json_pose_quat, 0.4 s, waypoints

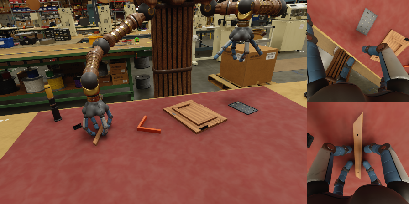R 710 -623 18, 0 0 -100, 84 55 0, 58, tips 0 -39 178, 39 0 179, 0 38 179, -39 -1 179. L 564 232 296, 0 0 -100, 100 0 0, 40, tips 0 30 179, 146 0 158, 0 -30 179, -146 0 157. Base. Camera 1595 -454 589, -89 13 -44, 17 98 -5
{"right": {"position": [0.710, -0.623, 0.018], "rotation": [0.000, -0.475, -0.880, 0.001], "gripper": 0.058, "thumb": [0.000, -0.039, 0.178], "index": [0.039, 0.000, 0.179], "middle": [0.000, 0.038, 0.179], "ring": [-0.039, -0.001, 0.179]}, "left": {"position": [0.564, 0.232, 0.296], "rotation": [0.001, -0.706, -0.708, 0.001], "gripper": 0.040, "thumb": [0.000, 0.030, 0.179], "index": [0.146, 0.000, 0.158], "middle": [0.000, -0.030, 0.179], "ring": [-0.146, 0.000, 0.157]}, "base": [0.000, 0.000, 0.000]}

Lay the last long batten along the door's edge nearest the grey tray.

{"right": {"rotation": [0.000, -0.475, -0.880, 0.002], "gripper": 0.036, "thumb": [0.000, -0.027, 0.178], "index": [0.026, 0.000, 0.179], "middle": [0.000, 0.027, 0.179], "ring": [-0.026, 0.000, 0.179]}, "left": {"position": [0.565, 0.231, 0.296], "thumb": [0.000, 0.029, 0.179], "ring": [-0.147, 0.000, 0.157]}, "base": [0.000, 0.000, 0.001]}
